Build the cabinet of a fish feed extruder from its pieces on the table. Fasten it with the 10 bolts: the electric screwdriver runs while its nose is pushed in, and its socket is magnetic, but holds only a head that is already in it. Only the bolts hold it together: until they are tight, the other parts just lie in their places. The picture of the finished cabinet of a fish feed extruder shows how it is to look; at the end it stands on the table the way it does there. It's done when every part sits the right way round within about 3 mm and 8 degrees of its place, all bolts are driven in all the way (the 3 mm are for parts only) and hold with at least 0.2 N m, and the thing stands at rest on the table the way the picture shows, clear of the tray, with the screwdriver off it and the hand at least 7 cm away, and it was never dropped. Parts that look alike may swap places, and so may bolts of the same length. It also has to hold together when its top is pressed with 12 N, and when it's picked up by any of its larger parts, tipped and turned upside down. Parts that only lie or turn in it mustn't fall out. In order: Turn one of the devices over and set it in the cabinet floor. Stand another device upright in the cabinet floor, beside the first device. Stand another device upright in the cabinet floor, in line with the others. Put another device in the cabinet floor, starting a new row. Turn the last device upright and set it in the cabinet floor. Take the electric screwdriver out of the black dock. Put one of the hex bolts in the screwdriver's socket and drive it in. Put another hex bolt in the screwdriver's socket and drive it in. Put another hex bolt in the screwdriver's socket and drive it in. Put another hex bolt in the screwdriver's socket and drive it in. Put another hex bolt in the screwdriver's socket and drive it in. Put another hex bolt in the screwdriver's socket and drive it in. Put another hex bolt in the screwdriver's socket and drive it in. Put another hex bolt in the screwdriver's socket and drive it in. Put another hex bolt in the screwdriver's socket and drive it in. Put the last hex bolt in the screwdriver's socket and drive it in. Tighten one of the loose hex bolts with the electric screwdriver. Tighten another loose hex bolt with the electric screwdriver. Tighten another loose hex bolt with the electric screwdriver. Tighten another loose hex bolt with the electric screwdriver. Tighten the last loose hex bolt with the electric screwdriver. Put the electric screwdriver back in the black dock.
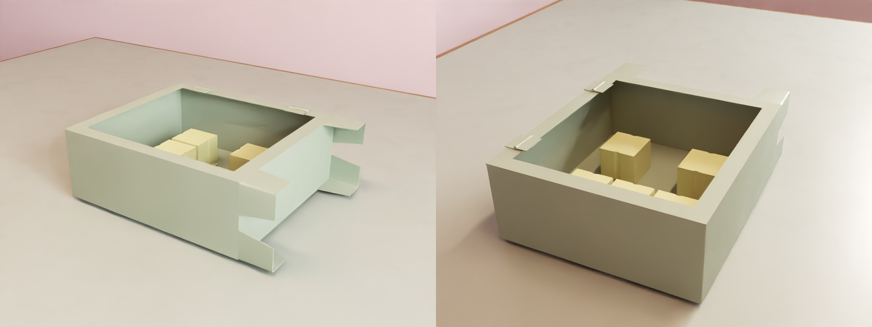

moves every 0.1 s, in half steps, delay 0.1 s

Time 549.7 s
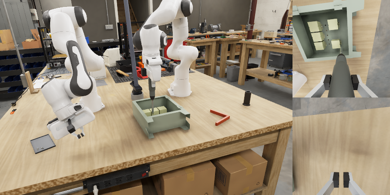C522 R417626446538592490410534472008e396494526 L506582491499600500521500402037e552488593

R437502493525564495500 L500522500
R438500495525564495500
R436498496525564495500
R438498501525564495500
R439500502523564493500
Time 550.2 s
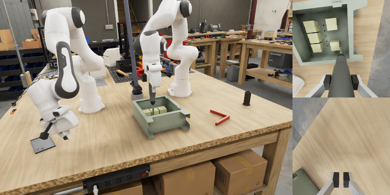C522 R401626445536592489415538535008e394494526 L506588490500600500521500402037e551489591

R442502502523564493500
R440502504523564493500
R440502506522564495500
R441502511522564495500
R442502515523564493500
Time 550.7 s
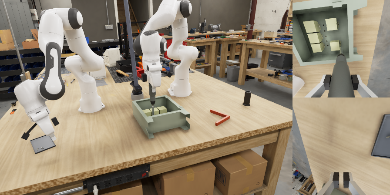C522 R385627446535593487454528584008e391494526 L507588491500600500521500402037e551489591

R443502520522566492500
R446502523520566493500
R450504524520564493500
R453508525519560494500
R458518522516554494500
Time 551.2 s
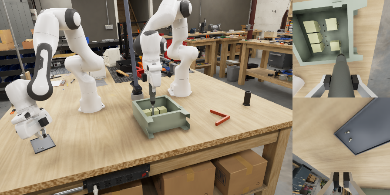C522 R370627451533593486514510598008e389494527 L507588490500600500521500402037e551489591

R469530516512540495500
R479534510509524498500
R488530505
R496518501
R500508500
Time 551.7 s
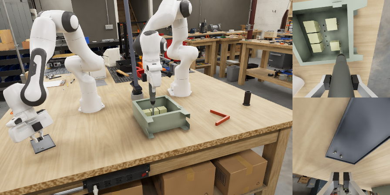C522 R363634454532594485545499589008e387497522 L506588491500600500521500402037e551489591

hold
R500500500500500500500
hold
hold
hold
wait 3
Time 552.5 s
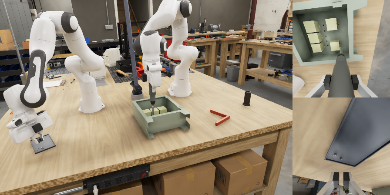C522 R362635454532594485544500590008e387498522 L507588490500600500521500402037e551489591

hold
hold
hold
hold
hold
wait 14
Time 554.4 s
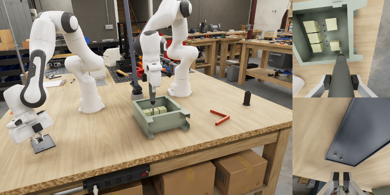C522 R363635454532594485544500590008e387498522 L507588490500600500521500402037e551489591

hold
hold
hold
hold
hold
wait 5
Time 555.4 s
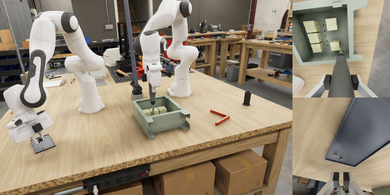C522 R363635454532594485544500590008e387498522 L507588490500600500521500402037e551489591

hold
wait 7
L500502500
L501512502
R503504497500498500500 L503524503
R509514495500492500500 L501532502
